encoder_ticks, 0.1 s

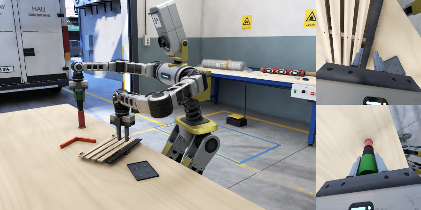R joints 95 54 -91 68 91 -93 107, 524 -407 943, 0 -1 -100, -100 7 0, 37. L joints 77 35 -89 113 78 -89 121, 380 100 843, 0 0 -100, -69 73 0, 30. Torso joints 365. Base. Camera 666 1271 1306, -36 -90 -24, -93 37 -1
3127,2667,1007,2818,3089,985,3269,37,2929,2448,1038,3331,2937,1040,3426,30,365,0,0,2048

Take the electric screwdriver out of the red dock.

3158,2663,1018,2810,3092,947,3266,0,2927,2448,1032,3328,2932,1047,3425,30,370,0,0,2048
